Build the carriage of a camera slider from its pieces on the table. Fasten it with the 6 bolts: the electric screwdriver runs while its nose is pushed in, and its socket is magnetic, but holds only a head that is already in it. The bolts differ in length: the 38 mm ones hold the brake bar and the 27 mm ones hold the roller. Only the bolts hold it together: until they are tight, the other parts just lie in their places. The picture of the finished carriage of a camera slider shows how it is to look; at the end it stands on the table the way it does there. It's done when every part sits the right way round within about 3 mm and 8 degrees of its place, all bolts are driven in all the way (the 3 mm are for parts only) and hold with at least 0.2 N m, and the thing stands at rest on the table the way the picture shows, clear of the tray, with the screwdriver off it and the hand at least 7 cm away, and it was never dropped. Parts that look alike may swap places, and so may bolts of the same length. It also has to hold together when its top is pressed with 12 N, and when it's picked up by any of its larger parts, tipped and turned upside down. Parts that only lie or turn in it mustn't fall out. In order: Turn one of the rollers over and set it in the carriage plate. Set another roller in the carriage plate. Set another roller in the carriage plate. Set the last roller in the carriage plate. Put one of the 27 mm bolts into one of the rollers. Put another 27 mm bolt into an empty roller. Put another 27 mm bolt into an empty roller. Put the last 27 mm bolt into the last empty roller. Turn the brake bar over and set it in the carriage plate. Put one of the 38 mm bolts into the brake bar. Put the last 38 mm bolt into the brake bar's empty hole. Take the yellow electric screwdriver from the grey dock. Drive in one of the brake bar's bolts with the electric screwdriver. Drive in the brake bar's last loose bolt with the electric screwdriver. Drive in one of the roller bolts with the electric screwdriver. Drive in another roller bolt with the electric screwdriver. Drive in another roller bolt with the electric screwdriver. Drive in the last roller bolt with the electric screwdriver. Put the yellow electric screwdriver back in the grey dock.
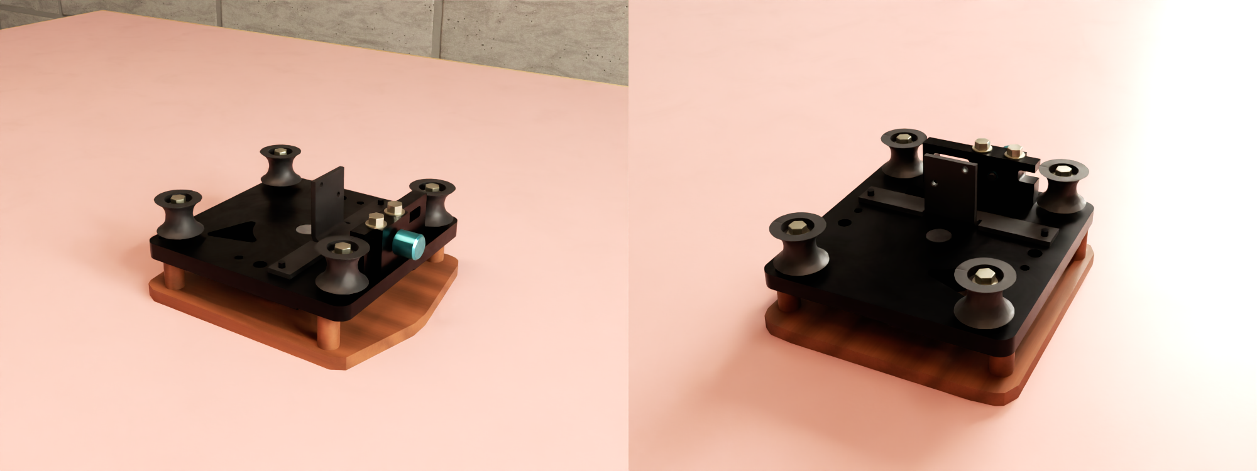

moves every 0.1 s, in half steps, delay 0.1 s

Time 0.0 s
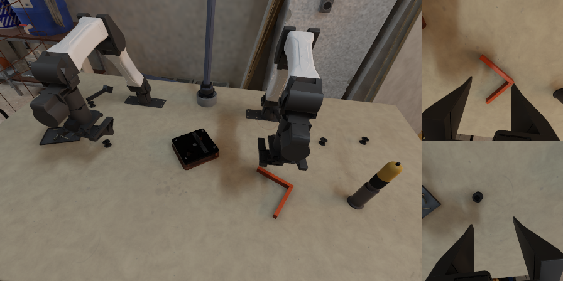C546 R408627379501600501599499484075 L553629355499600501599501484075

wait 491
L513498496496496499500
L533496490489492499496
L564494491485484498500
L596494495479472498496
L624488503477464499500
L639482511472458498497
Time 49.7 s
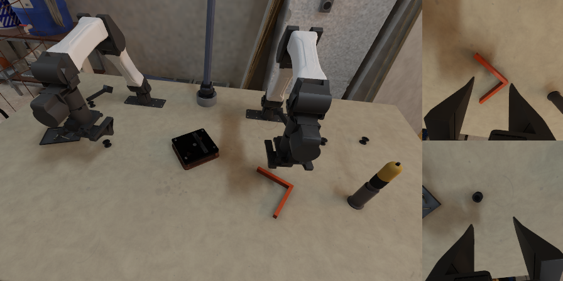C546 R408627379501600501599499484075 L559630355499600498600501491067

L644484522472454496500
L644488530473454493497
L642494542475452493500
L638496551476452490496
L633500561476452488500
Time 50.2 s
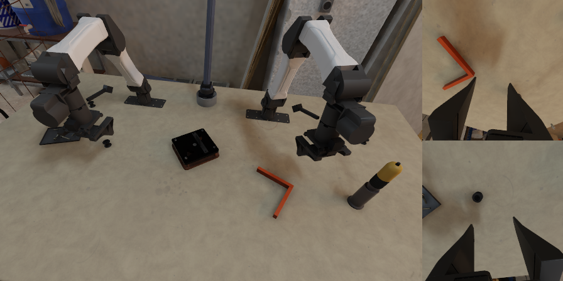C546 R408627379501600501599499484075 L583629360503599487598500520057

L628502566477452486497
L622504573477452486500
L617506578477452484496
L610508584478452483500
L602508593480452483497
